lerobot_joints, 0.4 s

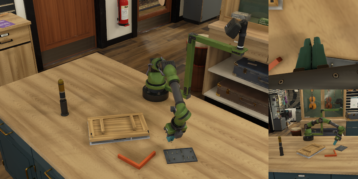R joints -52 63 3 48 -47 114 -50, 323 386 53, -14 -39 -91, -93 37 -1, 6. Camera 1329 1145 1051, -61 -61 -50, -71 70 0
{"j1.pos": -51.8, "j2.pos": 62.6, "j3.pos": 2.9, "j4.pos": 47.9, "j5.pos": -46.6, "j6.pos": 113.7, "j7.pos": -50.2, "grip.pos": 6}

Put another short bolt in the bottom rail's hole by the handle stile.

{"j1.pos": -52.8, "j2.pos": 63.2, "j3.pos": -2.4, "j4.pos": 49.5, "j5.pos": -58.9, "j6.pos": 123.7, "j7.pos": -70.0, "grip.pos": 0}
